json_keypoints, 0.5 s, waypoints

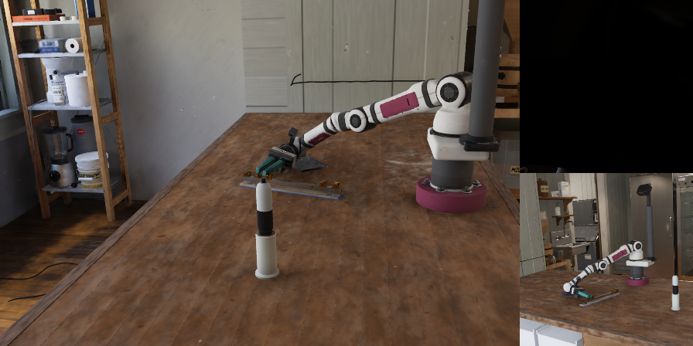R 511 -82 45, 32 95 -5, -92 29 -25, 12. Camera 206 1356 516, 20 -93 -31, -98 -20 -4
{"arm": {"points": [473.4, -196.0, 51.4, 526.2, -87.1, 48.9, 496.6, -77.7, 40.8]}}

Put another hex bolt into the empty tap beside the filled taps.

{"arm": {"points": [474.9, -194.8, 64.8, 527.1, -86.1, 54.1, 496.8, -76.7, 49.4]}}
